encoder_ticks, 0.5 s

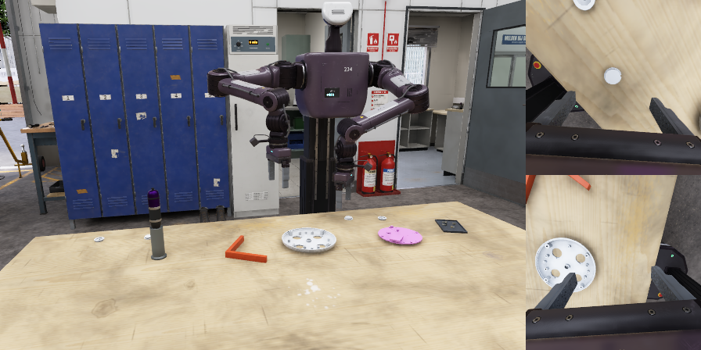R joints 76 72 -91 111 -79 -9 28, 401 -332 946, 0 0 -100, -98 -18 0, 110. L joints 72 1 -110 86 -69 -17 45, 348 -58 831, 0 0 -100, 77 -64 0, 110. Torso joints 814. Base. Camera 1613 -619 1273, -95 18 -24, 19 98 -2
2918,2868,1016,3315,1152,1945,2371,110,2871,2058,799,3029,1266,1859,2564,110,814,0,0,2048

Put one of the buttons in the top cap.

3003,2873,944,3331,1151,1970,2385,110,2895,2060,800,3053,1257,1874,2585,110,785,0,0,2048
